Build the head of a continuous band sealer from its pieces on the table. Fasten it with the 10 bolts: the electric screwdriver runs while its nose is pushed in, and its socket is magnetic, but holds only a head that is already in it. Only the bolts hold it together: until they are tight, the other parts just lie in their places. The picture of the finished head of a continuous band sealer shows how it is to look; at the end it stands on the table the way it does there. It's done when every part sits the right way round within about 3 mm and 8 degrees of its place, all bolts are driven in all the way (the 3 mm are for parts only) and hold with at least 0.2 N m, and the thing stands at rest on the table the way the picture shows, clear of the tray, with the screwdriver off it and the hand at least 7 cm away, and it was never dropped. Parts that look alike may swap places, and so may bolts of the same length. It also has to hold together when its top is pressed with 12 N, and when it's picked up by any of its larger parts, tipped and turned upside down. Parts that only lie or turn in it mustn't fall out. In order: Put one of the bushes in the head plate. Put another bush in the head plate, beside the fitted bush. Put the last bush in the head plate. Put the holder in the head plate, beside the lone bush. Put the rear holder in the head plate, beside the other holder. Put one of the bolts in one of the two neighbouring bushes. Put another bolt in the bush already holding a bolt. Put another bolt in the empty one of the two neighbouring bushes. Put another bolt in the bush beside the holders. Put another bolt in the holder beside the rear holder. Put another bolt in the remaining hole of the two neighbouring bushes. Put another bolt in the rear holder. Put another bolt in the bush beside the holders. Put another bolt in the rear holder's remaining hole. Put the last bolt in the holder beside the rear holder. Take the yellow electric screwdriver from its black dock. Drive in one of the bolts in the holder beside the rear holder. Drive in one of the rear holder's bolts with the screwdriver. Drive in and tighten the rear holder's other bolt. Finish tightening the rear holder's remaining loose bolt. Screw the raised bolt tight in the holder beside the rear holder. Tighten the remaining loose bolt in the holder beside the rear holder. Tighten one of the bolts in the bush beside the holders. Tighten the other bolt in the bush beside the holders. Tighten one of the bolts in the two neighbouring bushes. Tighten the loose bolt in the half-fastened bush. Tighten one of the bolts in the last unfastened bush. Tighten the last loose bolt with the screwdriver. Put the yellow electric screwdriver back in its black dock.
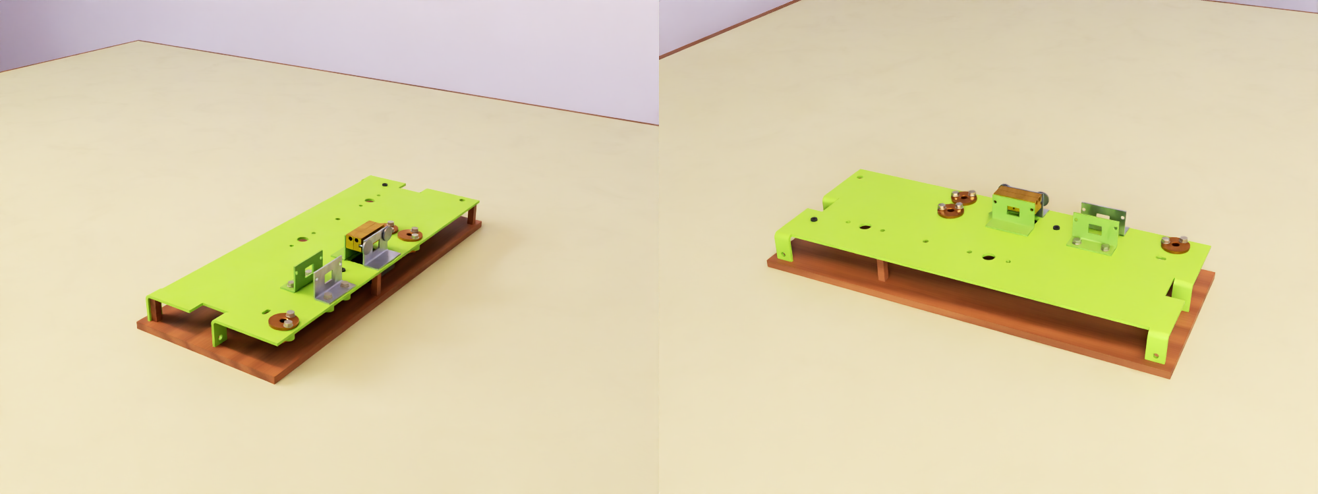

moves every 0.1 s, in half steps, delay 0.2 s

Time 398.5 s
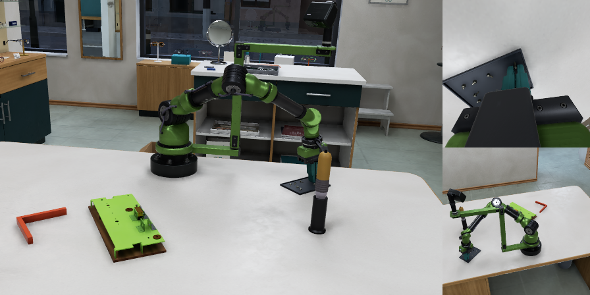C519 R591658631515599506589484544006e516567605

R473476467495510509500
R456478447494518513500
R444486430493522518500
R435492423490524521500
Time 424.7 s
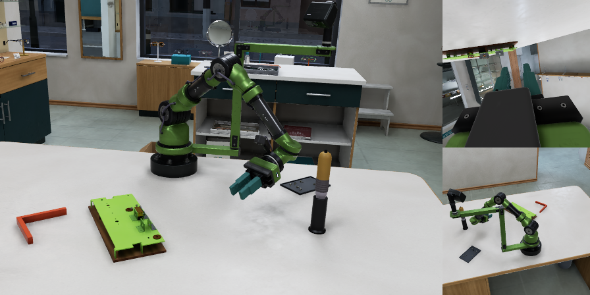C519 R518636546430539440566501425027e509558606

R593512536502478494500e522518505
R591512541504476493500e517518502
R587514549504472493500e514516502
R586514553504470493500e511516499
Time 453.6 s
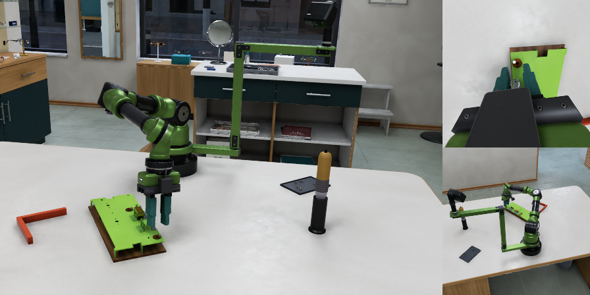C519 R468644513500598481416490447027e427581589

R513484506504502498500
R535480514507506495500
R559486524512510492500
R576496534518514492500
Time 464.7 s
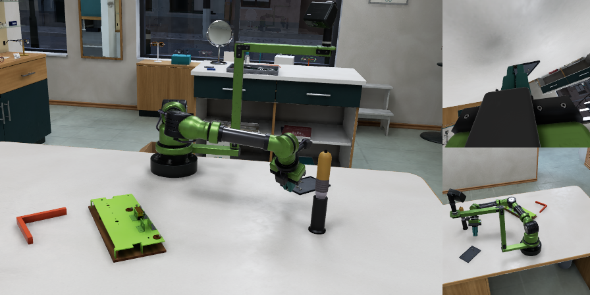C519 R560647586519580558419479555006e476596575

R420496431482508521500
R418498432480508523500
R417498434479508521500e470462511
R414498434479510521500
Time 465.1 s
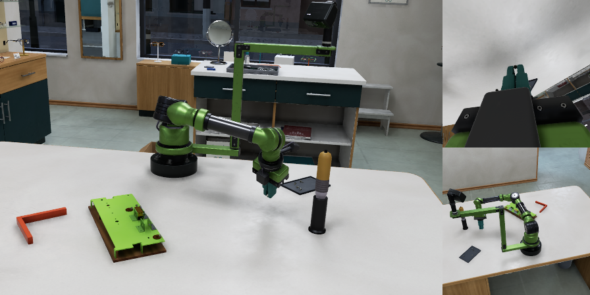C519 R543646571508589545427475563006e469586576

R412498437480510520500
R411496441479508519500e466468515
R411496444479508519500
R409496446476510519500
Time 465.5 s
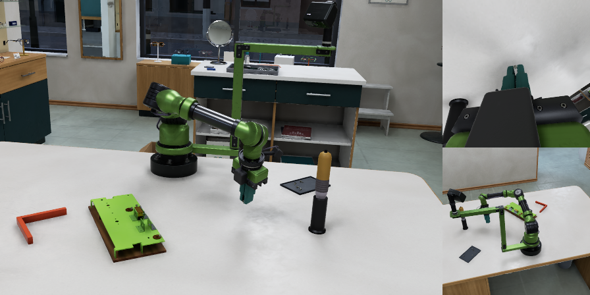C519 R526646558498595533434474571006e462577579

R408498447476510519500e463474518
R405498447477510517500
R404500452476510516500
R403500453476510516500
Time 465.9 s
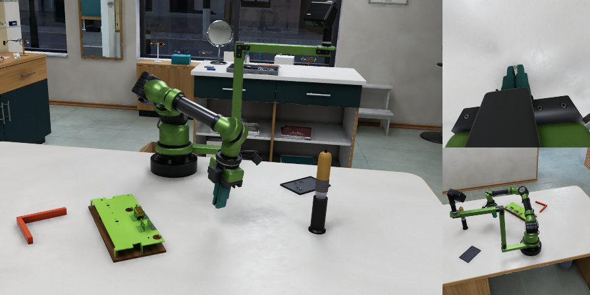C519 R504645545485598515444480580006e453571582

R403502456474510515500e458486522
R403502459474510515500
R405504463475510513500
R411508468477510512500
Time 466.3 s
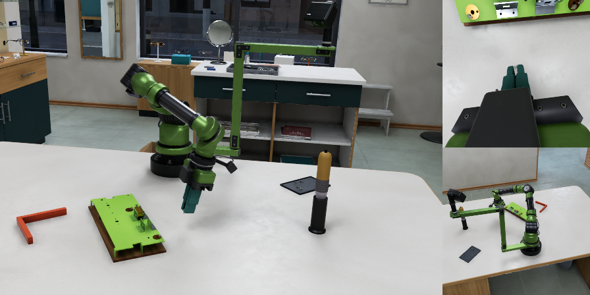C519 R485645536476597500451488586006e445567587

R433514477482506508500e470500514
R458516485488504505500
R481514494
R494512498
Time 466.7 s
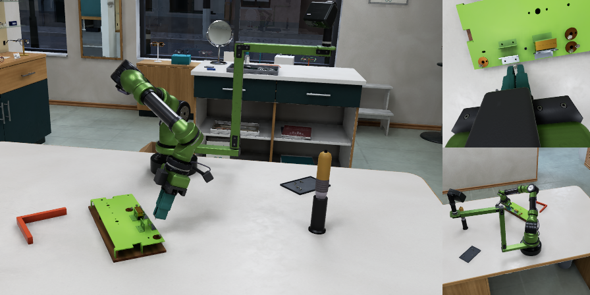C519 R466647529467593485458500591006e437565591

hold
hold
hold
hold
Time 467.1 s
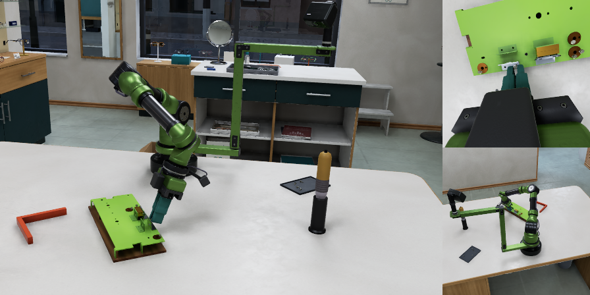C519 R465649528467593484458501591006e436566591

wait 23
R500502500
R499506502
R499508502
R500508500
R500508500
R500508500
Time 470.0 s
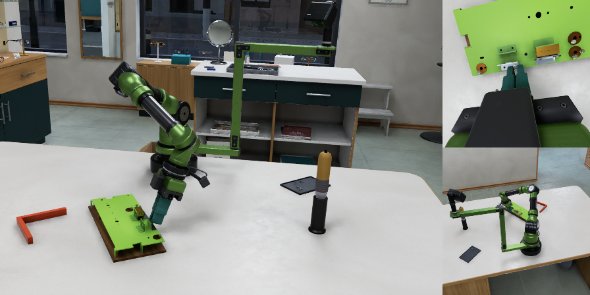C519 R464650529467593484458501591006e436566591

hold
hold
hold
hold
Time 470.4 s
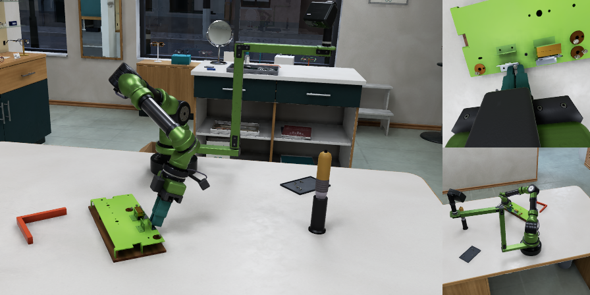C519 R465652529467593484458501591006e436567591

hold
hold
hold
hold
R500500500499500502514
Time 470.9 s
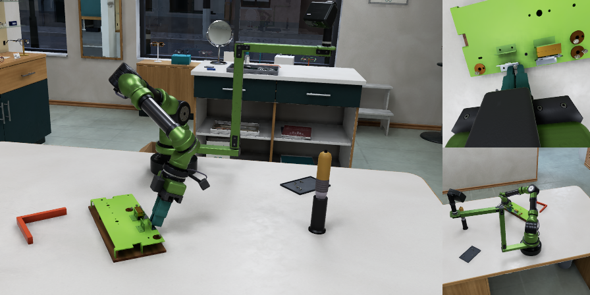C519 R465652529467593484458501591006e436567591

R500500500499500502504
R500500500500500500500
R500496500
R500490500
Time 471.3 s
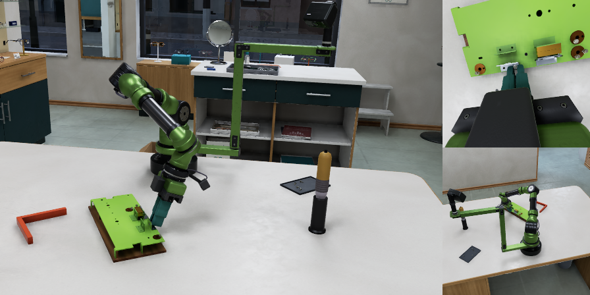C519 R465652529466593483458501591006e436567591

R500480500
R500474500
R500476500
R500484500500500500517
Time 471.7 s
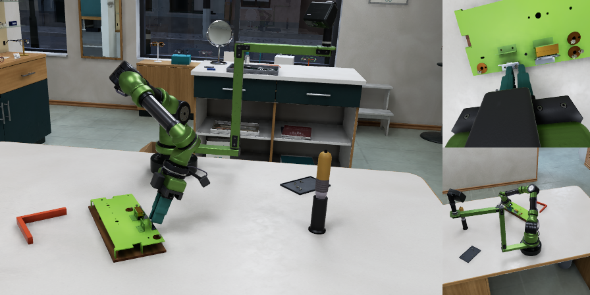C519 R465650529466593484458501591010e436566591

R500490500
R500494500
hold
hold
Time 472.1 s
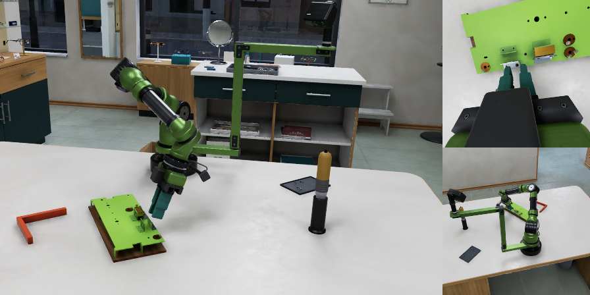C519 R465645529466593483458501591024e437564593

hold
hold
hold
hold
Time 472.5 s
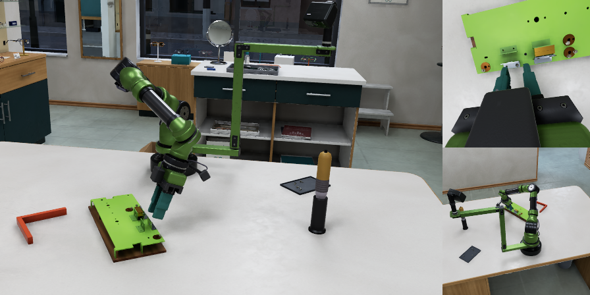C519 R465645529466593483458501591027e437563593

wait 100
R500496500
R503488500e499500502
R513480503503496500500
R533480510506490500500
R555486519508484499500
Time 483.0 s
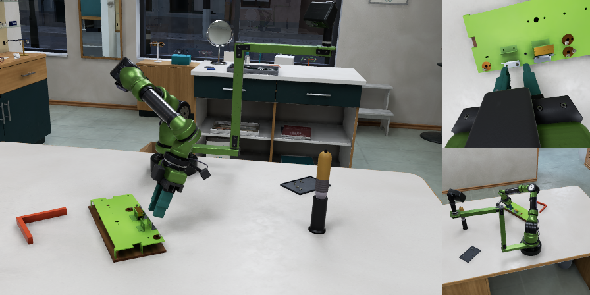C519 R465644529466593484458501591027e436563593

R576498528510478498500
R589504535511472499500e533504483
R595508537511472499500
R594508538513472498500
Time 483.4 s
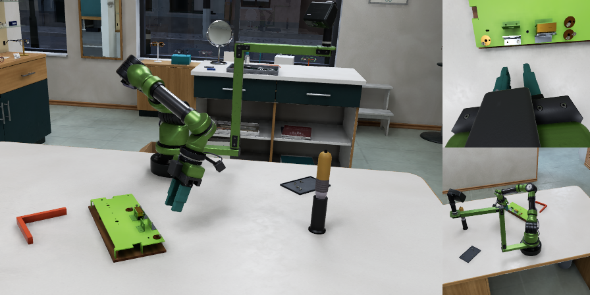C519 R478642533469594485446496584027e441561592

R592506540513472498500
R591504541511472496500e541510483
R590504546511474496500
R587506549510474498500
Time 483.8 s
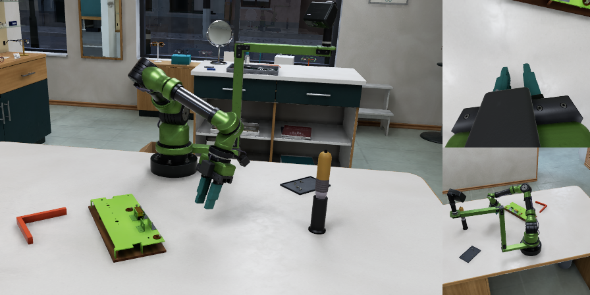C519 R496643541473595487431490572027e450562588

R586506550510472498500
R585506552511472496500e546514487
R583506553510474495500
R582508555508474497500
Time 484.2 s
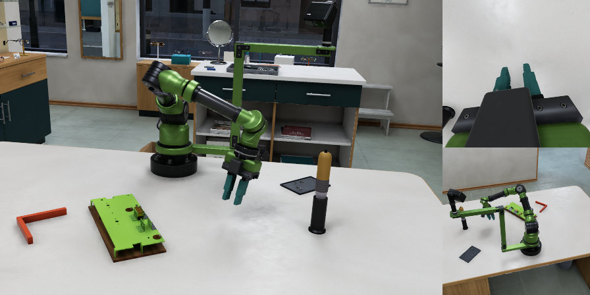C519 R518644553477597490416486553027e460564585

R584506556508472497500
R582506558510472495500e553518493
R579506558510472495500
R577504561507472495500
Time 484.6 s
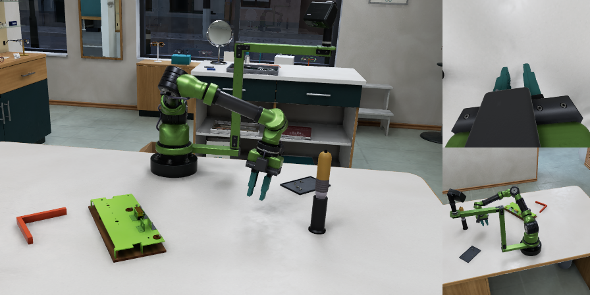C519 R536645565482598492407485534027e472567584

R579504565507472495500
R577504567507472495500e559520506
R573506568507474495500
R570508569507474495500
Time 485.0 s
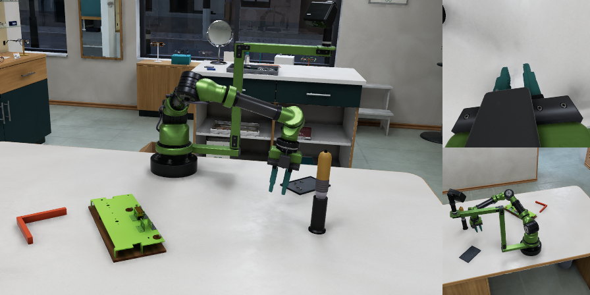C519 R553646578486599494402487513027e484570584

R568506569507472495500
R566506570507472495500
R566508573505472494500e555522519
R565508575505472494500
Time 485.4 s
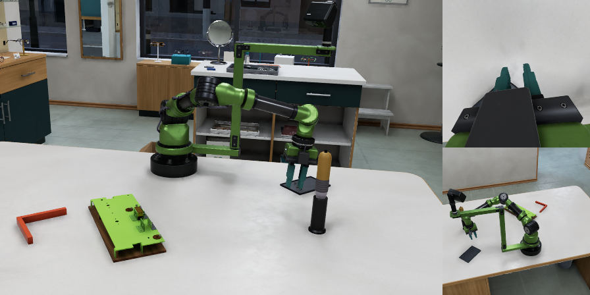C519 R568648593490599497401490492027e497573587

R562506578507472492500
R561504579507470492500
R560504581505470494500e553520533
R554506575502474494500
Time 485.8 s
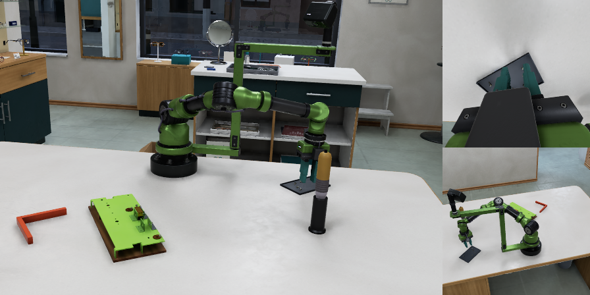C519 R580649607494600499404494473027e509577592

R541510562502480494500
R529514540501486496500
R514514520501492498500
R505510507
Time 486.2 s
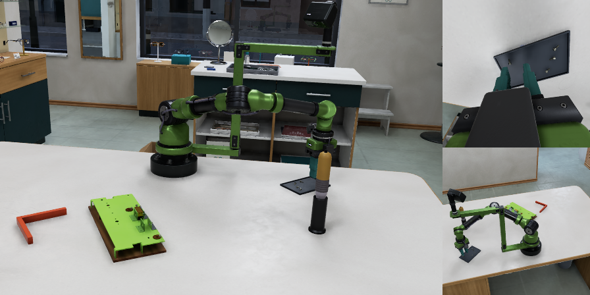C519 R592651624498600501411499454027e519581599

R502504501501500498500
hold
hold
hold
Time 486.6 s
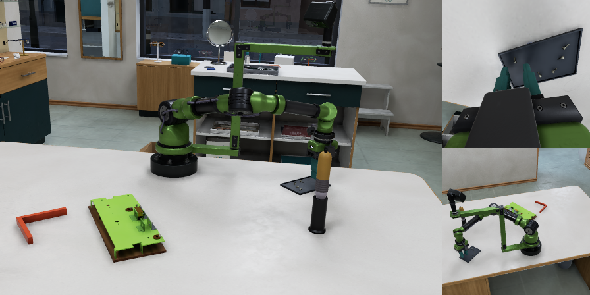C519 R593653626499600502412500452027e521582601

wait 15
R500500500500500500484
R500504500
R500508500500502500500
R500516500500504500500
R502520501500506500500
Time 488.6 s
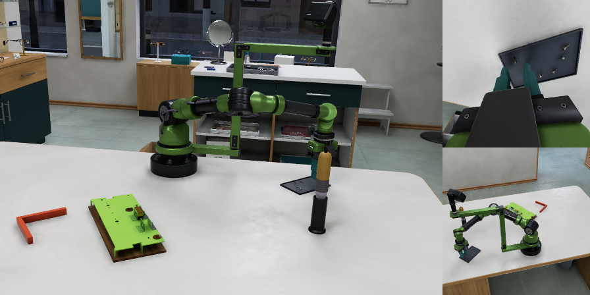C519 R593653626499600502412500452027e521582601

R502520501
R500516500
R500512500
R500508500
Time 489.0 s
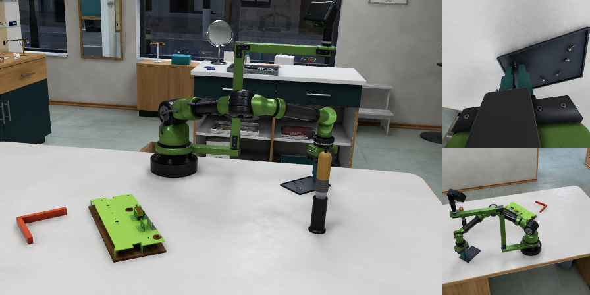C519 R594657626499600502411500455011e522584600

R500504500
R500504500500500500489
hold
hold
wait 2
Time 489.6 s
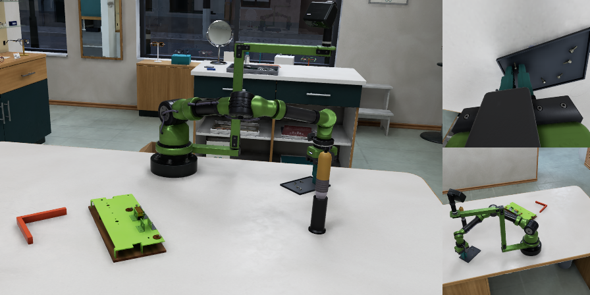C519 R594658626499600502411500455011e522585600

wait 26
R498502499
R498494499e498504496
R495486493499496502500
R483478477494484498500
R467474458488472495500
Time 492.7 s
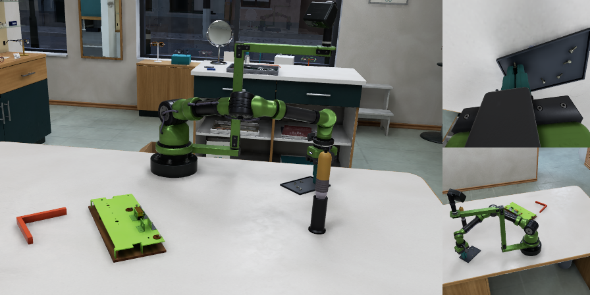C519 R593658626499600502411500455006e522586600

R449480443483458496500
R435486431477446499500
R429490426473440501500e428458467
R428492427472440502500
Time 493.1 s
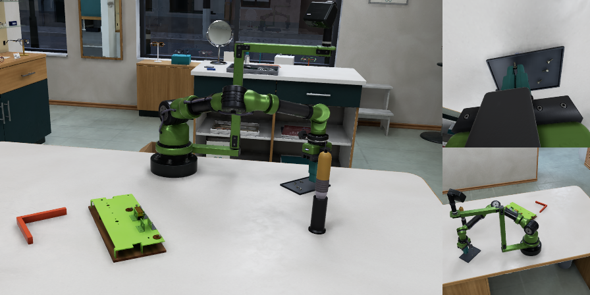C519 R587653618502600494422498438006e514579595

R425492430474440506500
R423492433474440509500
R421492435474440509500e420458492
R420492439472440511500
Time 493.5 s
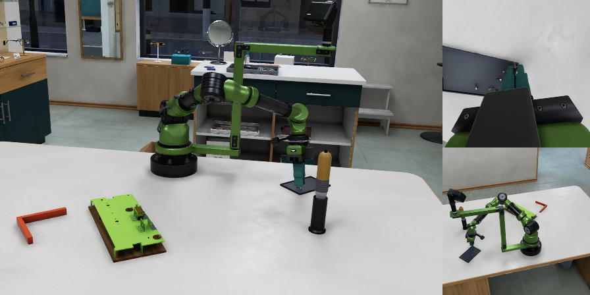C519 R571651602508597476457482412006e498569590

R421492442473440513500
R419492444473440516500e414462511
R418492445474440518500
R419492446476438516500
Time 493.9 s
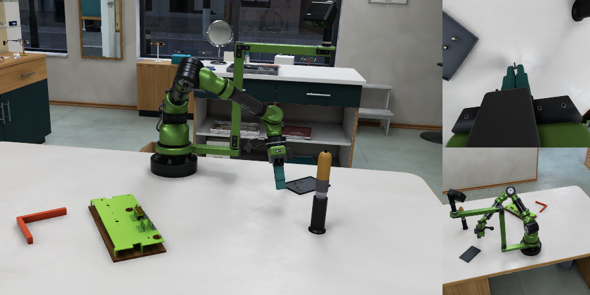C519 R554650589515591462501462408006e480560589

R417492447474438515500
R414492452473438516500
R414492455473438516500e406474548
R415494458474438518500
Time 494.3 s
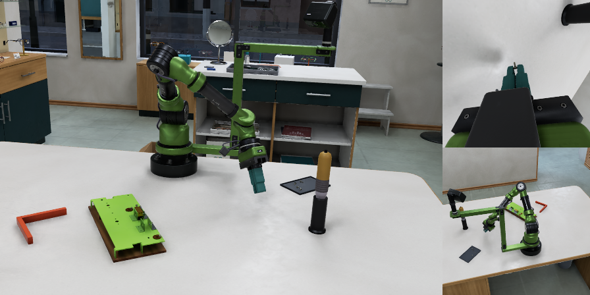C519 R536648577525585454546448428006e460552595

R415494461474438515500
R414492462474438512500
R412492464472436511500
R412494467472436511500
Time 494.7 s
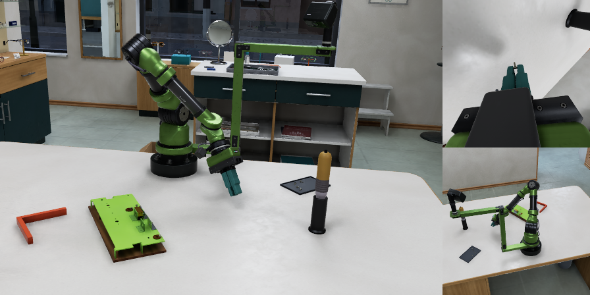C519 R518646568538580453577445469006e440547607

R411494468472436508500
R411494471470436504500e439520543
R412492474469436499500
R414490474467436498500e470518514
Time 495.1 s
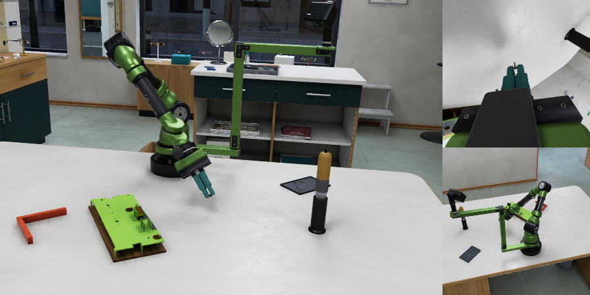C519 R498645561554574459584450520006e425548620

R410492478466438497500e479520500
R411490481465440491500e476528488
R411490484464440487500e471542478
R411492487462442483500e472550468
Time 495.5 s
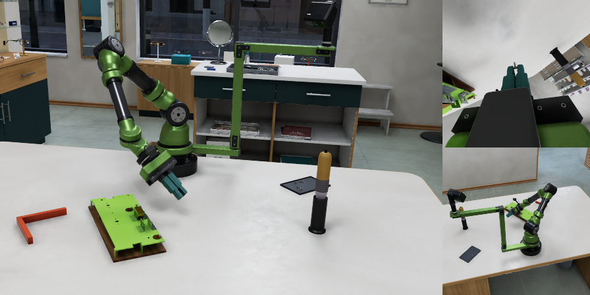C519 R479643555571564471563460567006e417552624

R413492488462446480500e473558464
R416492491461450477500e477566459
R426498494464458477500e476572463
R439504497469466478500
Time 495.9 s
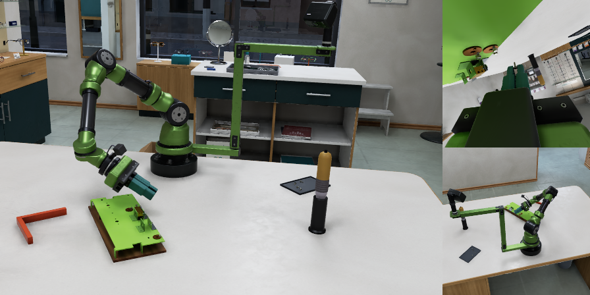C519 R459641552586549489525479595006e411562618

R462514499481478486500
R480522499490490494500
R496520499
R500516500
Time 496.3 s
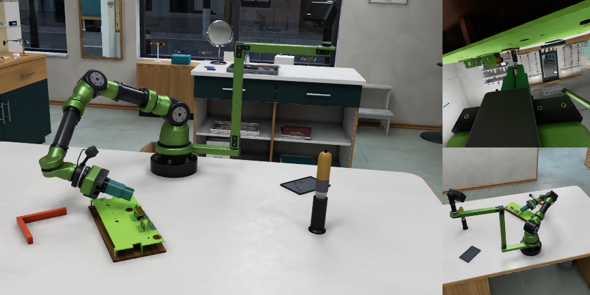C519 R446642551594535502498499600006e405577612

R500508500500500500500
hold
hold
hold
